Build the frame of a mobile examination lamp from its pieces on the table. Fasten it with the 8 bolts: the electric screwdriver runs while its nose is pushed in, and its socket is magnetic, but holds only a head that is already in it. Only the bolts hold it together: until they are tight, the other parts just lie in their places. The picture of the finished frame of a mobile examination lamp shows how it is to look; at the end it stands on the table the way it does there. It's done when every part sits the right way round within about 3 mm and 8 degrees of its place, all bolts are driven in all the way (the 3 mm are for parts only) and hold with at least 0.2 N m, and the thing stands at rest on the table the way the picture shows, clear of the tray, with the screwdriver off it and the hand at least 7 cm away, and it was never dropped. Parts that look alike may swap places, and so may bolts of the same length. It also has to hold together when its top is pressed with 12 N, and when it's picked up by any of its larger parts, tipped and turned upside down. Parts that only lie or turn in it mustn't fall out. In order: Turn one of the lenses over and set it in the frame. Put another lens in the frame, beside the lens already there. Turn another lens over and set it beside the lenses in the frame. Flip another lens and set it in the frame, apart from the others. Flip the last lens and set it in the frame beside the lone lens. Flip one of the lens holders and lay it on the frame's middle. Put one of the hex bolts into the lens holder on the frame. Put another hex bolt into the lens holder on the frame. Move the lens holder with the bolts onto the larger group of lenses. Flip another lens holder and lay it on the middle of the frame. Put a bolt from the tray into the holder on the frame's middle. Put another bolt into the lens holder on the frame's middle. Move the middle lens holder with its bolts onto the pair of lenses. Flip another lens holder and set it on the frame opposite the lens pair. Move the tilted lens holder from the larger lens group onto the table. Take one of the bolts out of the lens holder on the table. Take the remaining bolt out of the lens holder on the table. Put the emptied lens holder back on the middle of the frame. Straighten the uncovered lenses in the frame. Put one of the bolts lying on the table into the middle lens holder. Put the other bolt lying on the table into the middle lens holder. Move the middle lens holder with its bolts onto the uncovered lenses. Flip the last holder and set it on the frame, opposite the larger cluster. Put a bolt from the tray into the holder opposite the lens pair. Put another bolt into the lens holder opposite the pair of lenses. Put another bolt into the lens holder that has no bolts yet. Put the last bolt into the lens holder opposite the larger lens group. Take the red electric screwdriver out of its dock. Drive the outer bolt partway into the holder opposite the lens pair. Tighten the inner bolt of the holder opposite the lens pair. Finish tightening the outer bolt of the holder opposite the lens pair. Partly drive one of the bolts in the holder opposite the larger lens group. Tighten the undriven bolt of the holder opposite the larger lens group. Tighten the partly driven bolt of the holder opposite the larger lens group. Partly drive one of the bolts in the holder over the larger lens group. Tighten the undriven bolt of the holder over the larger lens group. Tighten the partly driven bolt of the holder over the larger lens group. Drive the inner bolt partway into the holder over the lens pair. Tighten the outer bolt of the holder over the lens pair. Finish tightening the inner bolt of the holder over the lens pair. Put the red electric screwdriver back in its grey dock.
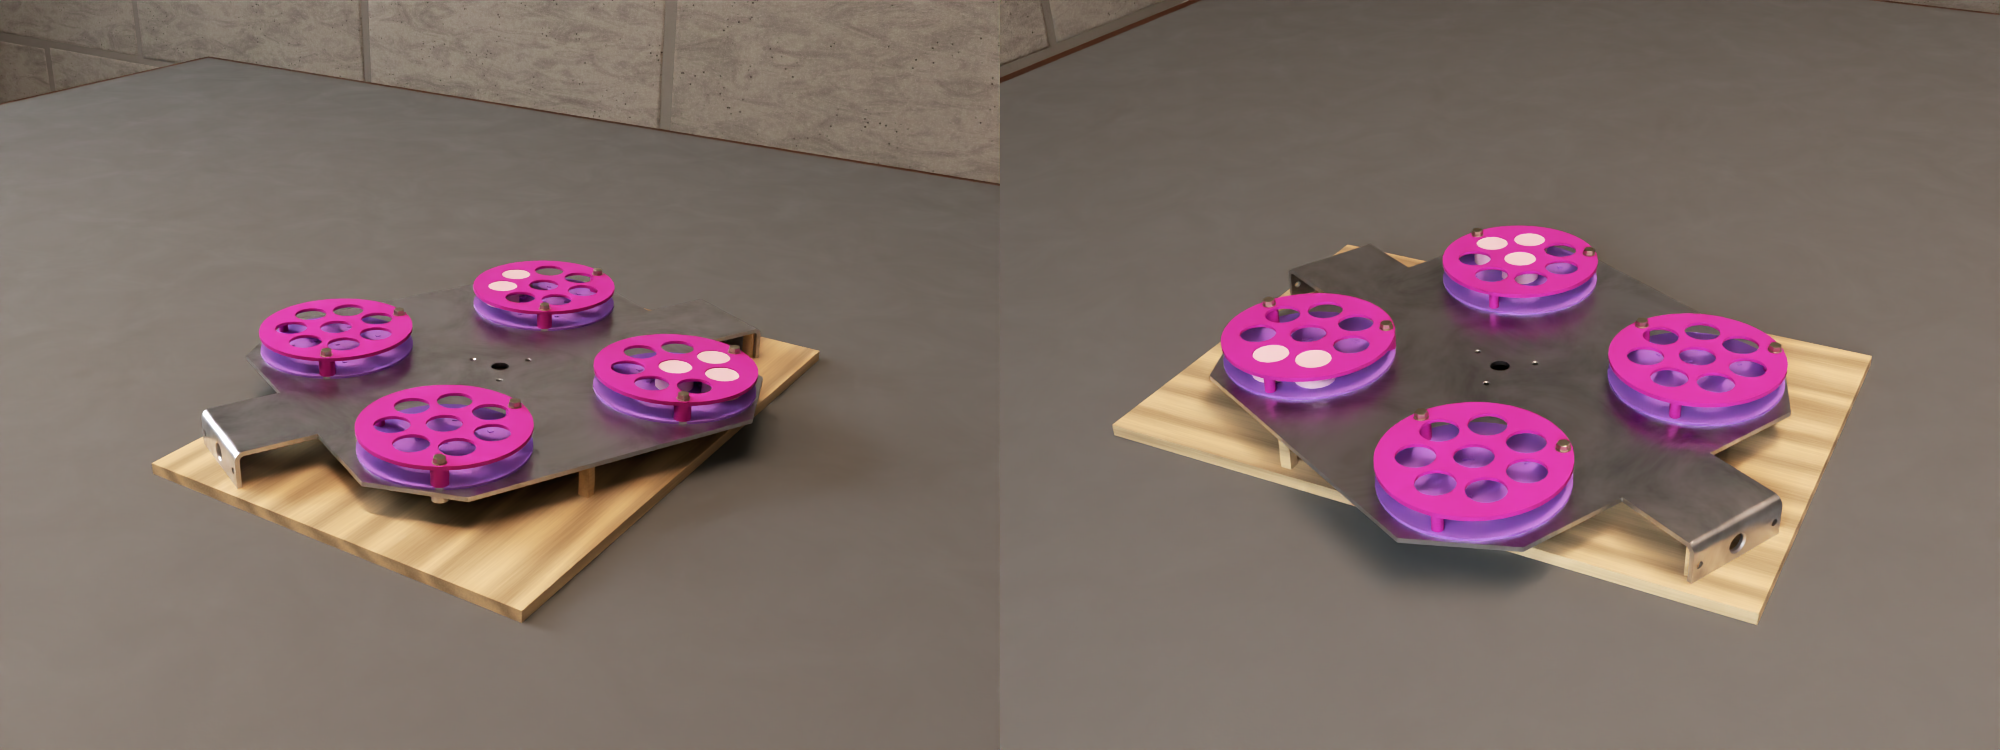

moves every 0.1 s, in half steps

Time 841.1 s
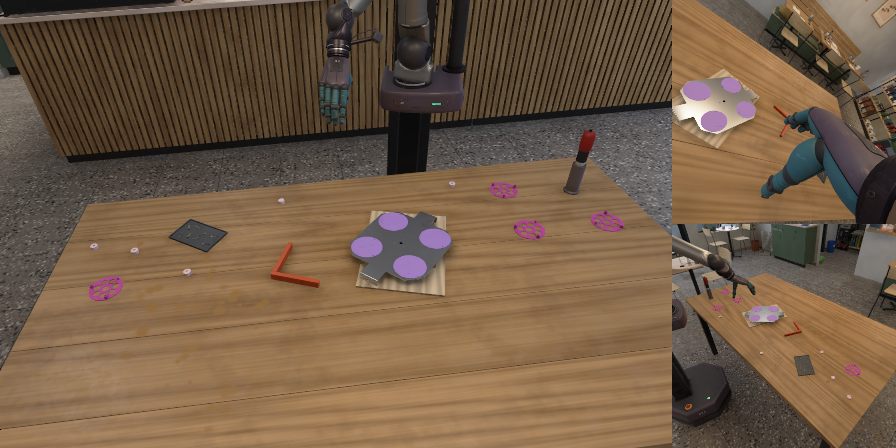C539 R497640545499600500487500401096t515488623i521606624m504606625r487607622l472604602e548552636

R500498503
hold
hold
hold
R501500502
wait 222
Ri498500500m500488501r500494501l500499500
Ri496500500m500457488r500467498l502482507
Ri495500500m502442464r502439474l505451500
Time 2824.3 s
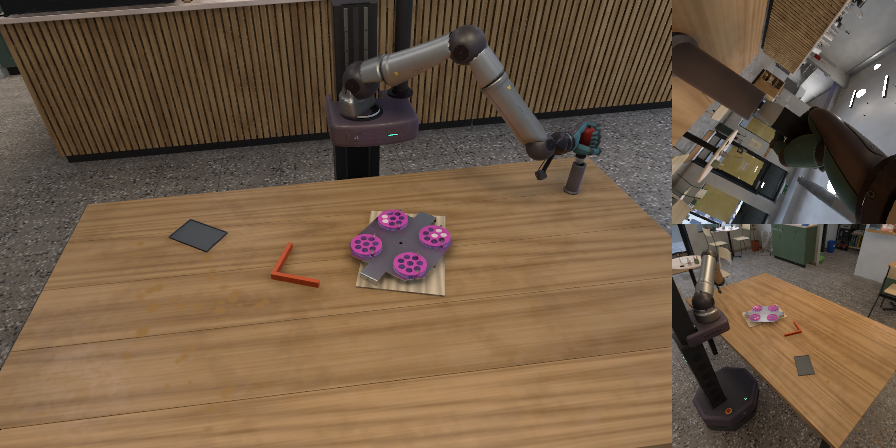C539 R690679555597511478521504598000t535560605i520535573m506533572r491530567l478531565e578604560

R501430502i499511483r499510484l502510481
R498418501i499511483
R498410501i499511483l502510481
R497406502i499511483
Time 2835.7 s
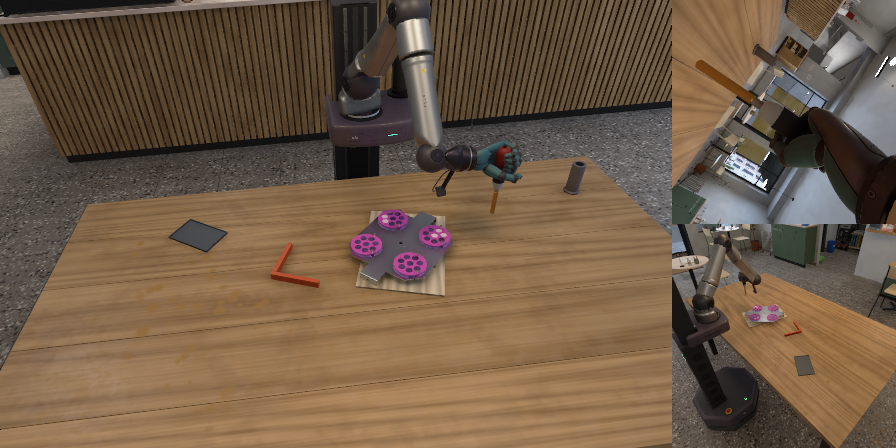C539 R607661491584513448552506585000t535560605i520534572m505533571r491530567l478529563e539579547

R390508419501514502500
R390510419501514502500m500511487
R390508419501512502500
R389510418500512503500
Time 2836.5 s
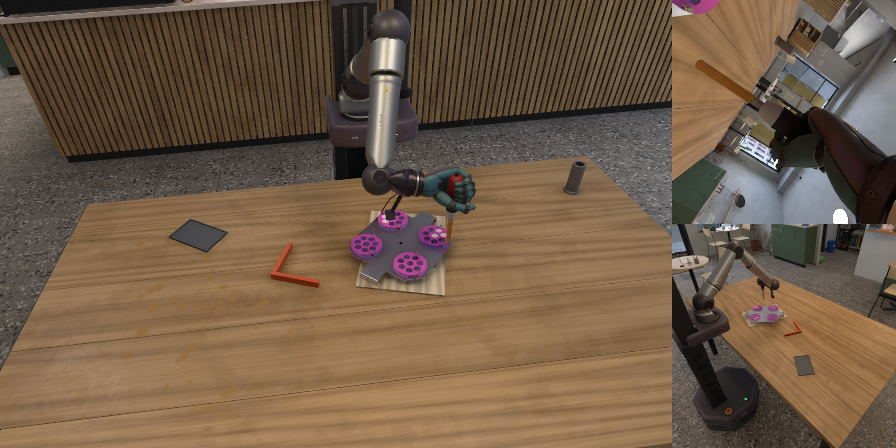C539 R572665465576514437563507577000t535560605i520534572m505533571r491530567l478529563e526586535

R396510425500512503500m500511488l501510485
R404512432501512502500
R420512444500510500500
R437512457500508500500i499512484
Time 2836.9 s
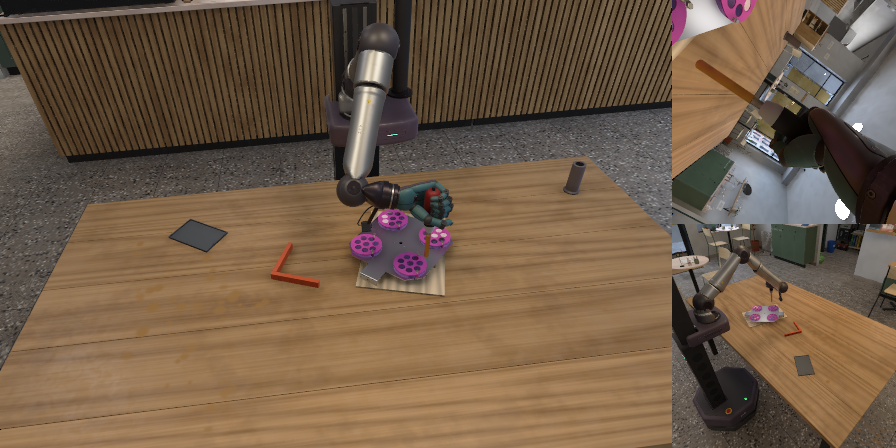C539 R558667454572515433567508574000t535560605i520534572m506533571r491530567l478529563e520592529

R456512470
R473510483r500511485
R487508492
hold
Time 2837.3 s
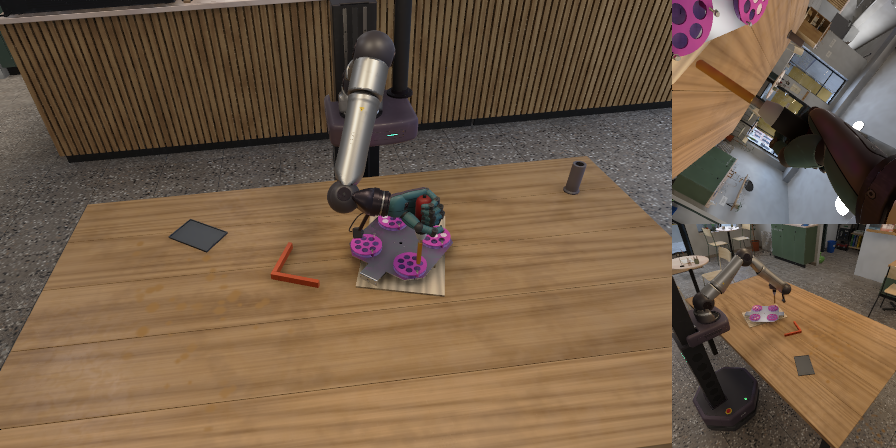C539 R553669451571514432568508573000t535560605i519534572m506533571r491530567l478529563e517595527

R498500501i500512484
hold
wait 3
Rr499510485
hold
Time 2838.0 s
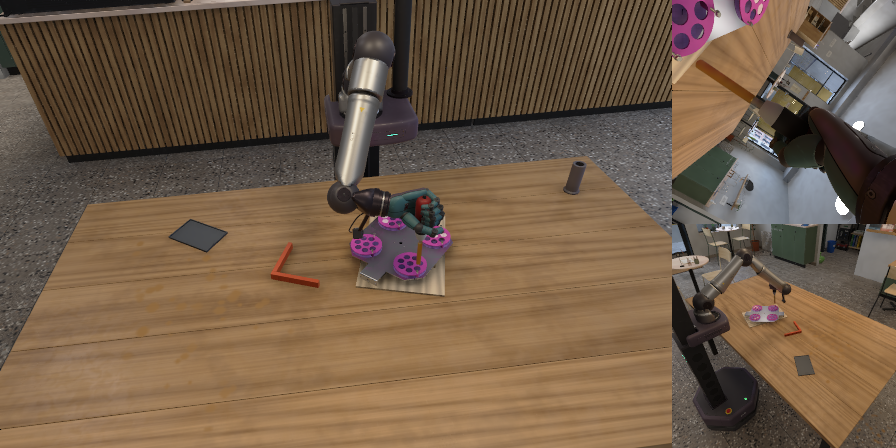C539 R553669451571514431568508573000t535560605i519534572m506533571r491530566l478529563e517596527

hold
hold
hold
Rr499511485
hold
hold
hold
hold
hold
hold
Rr499511486
hold
hold
hold
hold
hold
hold
hold
hold
hold
Rl501510486
hold
hold
hold
hold
hold
hold
hold
Rl502511486
hold
hold
hold
hold
Rm500511489l501510486
hold
hold
Rr499511486
hold
Rm500511488
Rl500510486
hold
hold
Rl501510486
hold
hold
hold
hold
hold
hold
hold
Rl501510485
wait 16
R498500501m500511487
R496506498501500502500
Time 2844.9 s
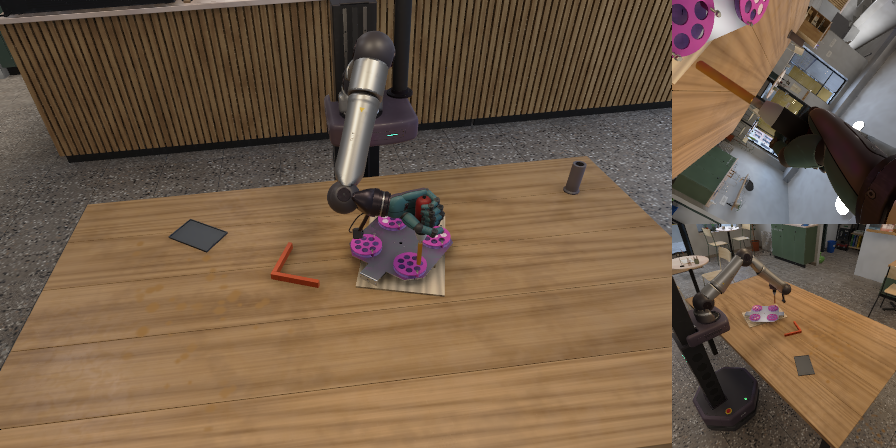C539 R553669451571514431568508573000t535560605i519534572m505533571r491530566l478530563e517596527

R496512495
R495518494501500504500i501512484
R497516492
R496514495
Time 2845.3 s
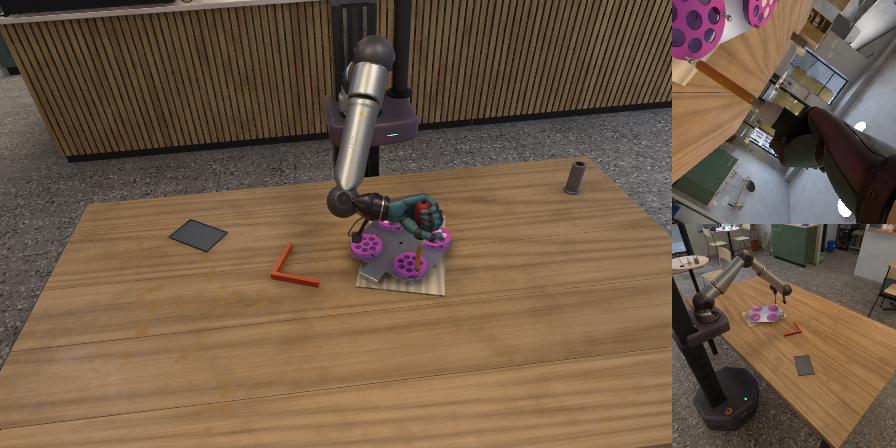C539 R553672449571515431568509573000t535560605i520534572m505533571r491530566l478530563e517598526

hold
Ri500512484m500511488
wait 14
Ri499512484
hold
hold
hold
Ri500512484
hold
hold
hold
hold
hold
hold
Rm500511489
hold
hold
Rl502510486
hold
hold
R501498502
Rm500511488
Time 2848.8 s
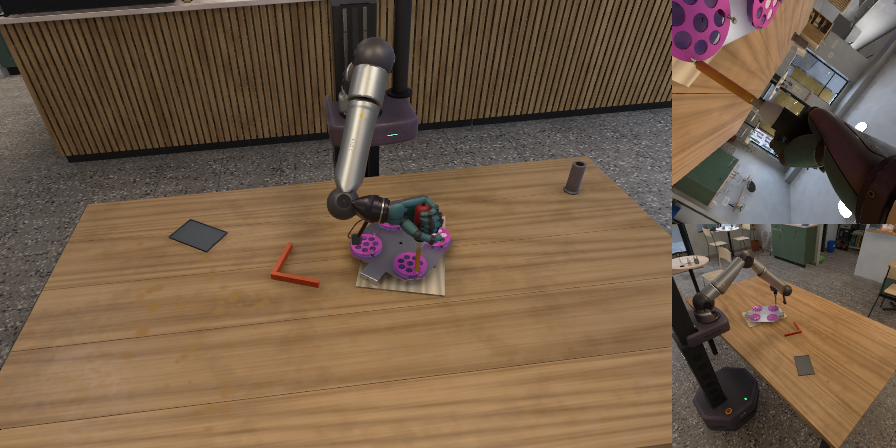C539 R553673449571516431568509573000t535560605i519534572m505533571r491530566l479530563e517599525

R504498502
Rl501510486
hold
hold
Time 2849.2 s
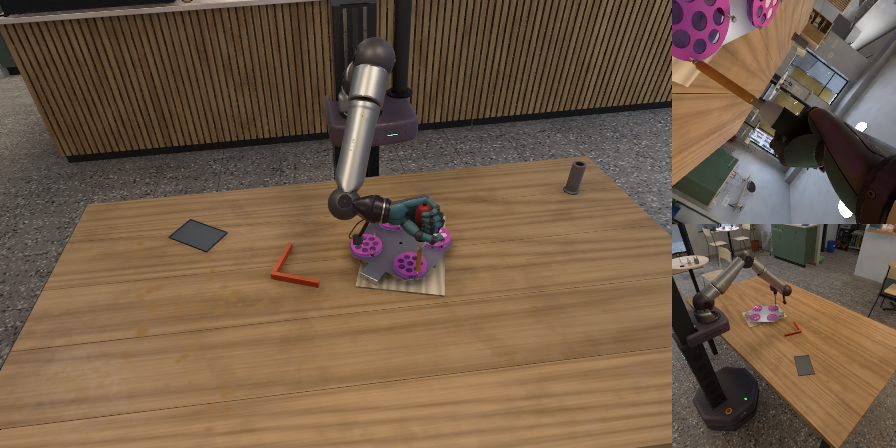C539 R553673449571516431568509573000t535560605i519534572m505533571r491530566l479530563e517599525

hold
hold
hold
hold
hold
Ri501512484
hold
hold
Rr500511487
hold
Ri500512484
Rr499511486
hold
hold
hold
Rl500510486
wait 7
Rl501510485
hold
hold
hold
Rm500511487
Rr498511486
hold
R498500501
hold
hold
Ri499512484
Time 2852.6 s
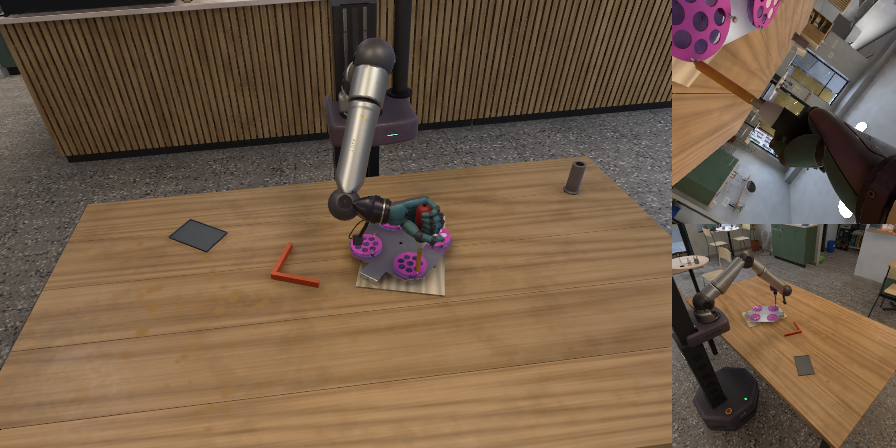C539 R553673449571516431568509573000t535560605i520534572m505533571r491530567l478530563e517599525

Rr499511485
hold
Rm500511488
Ri500512484r500511486
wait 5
R500498503
hold
R500502503
R501506502
R501508502
R501508502
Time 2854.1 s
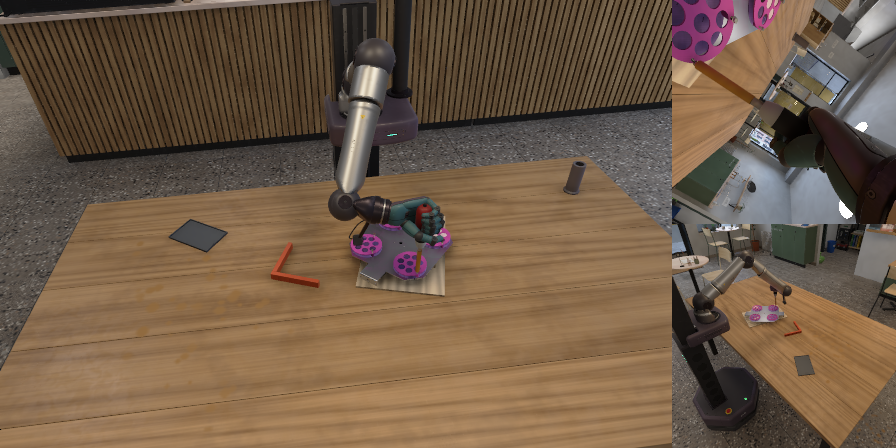C539 R553674449571516431568509573000t535560605i519534572m505533571r491530566l478530563e517599525

Rr499511486
Ri501512484l502510486
hold
hold
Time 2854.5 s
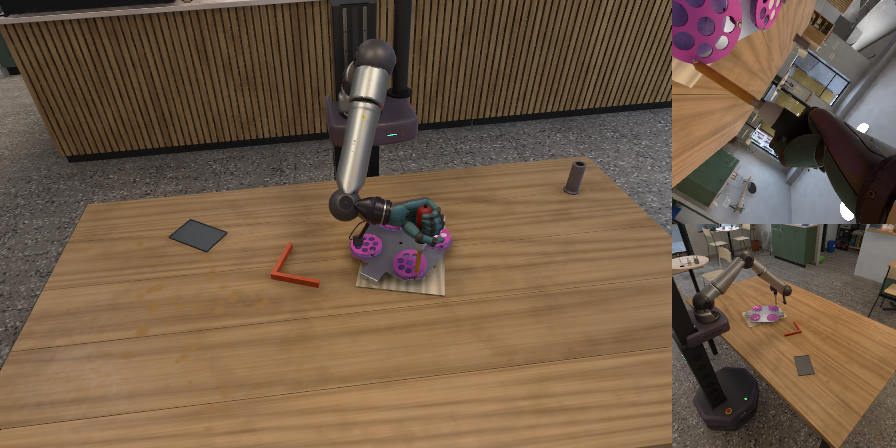C539 R554674449571516432568510573000t535560605i520534572m505533571r491530566l479530563e517599525

hold
hold
hold
hold
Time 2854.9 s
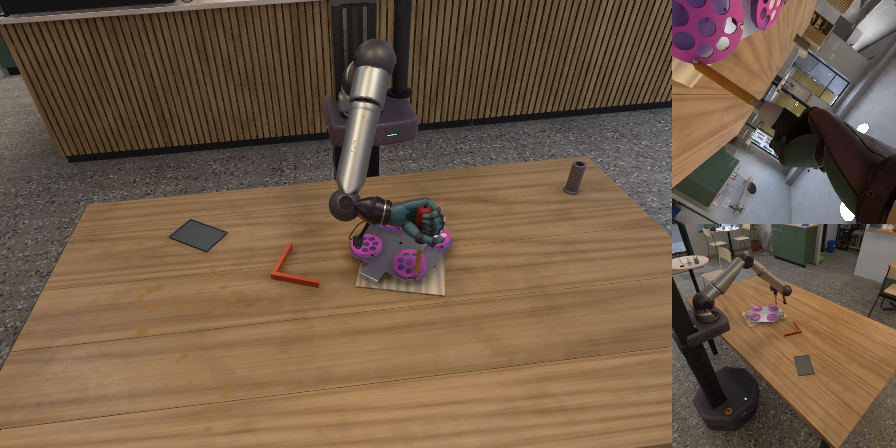C539 R554674449571516432568510573000t535560605i520534572m505533571r491530566l479530563e517599525

hold
hold
hold
hold
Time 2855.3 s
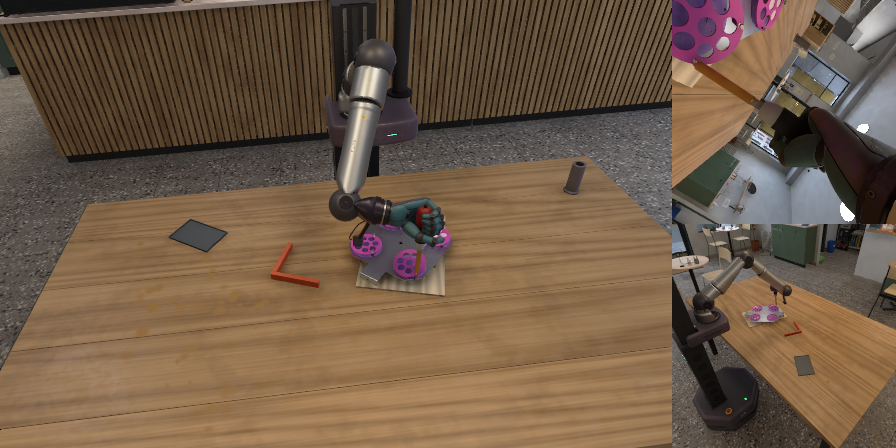C539 R554674449571516432568510573000t535560605i520534572m505533571r491530566l479530563e517599525

Rl501510486
hold
Ri500512485
hold
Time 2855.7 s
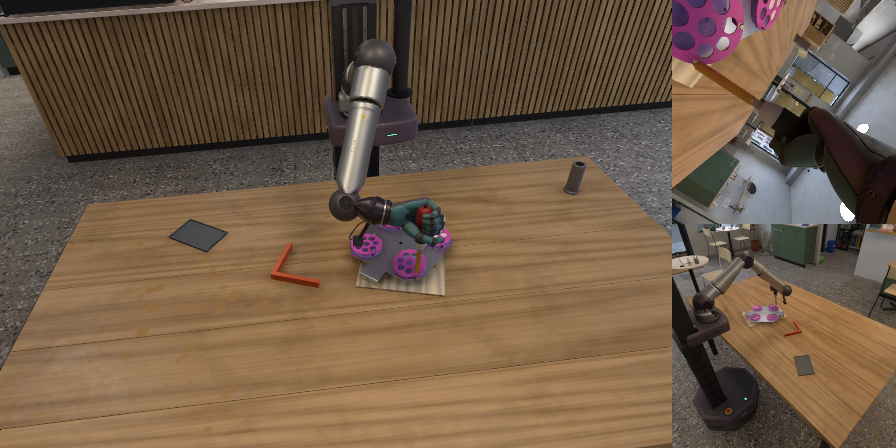C539 R554674449571516432568510573000t535560605i520534572m505533571r491530566l478530563e517599525

hold
hold
hold
hold
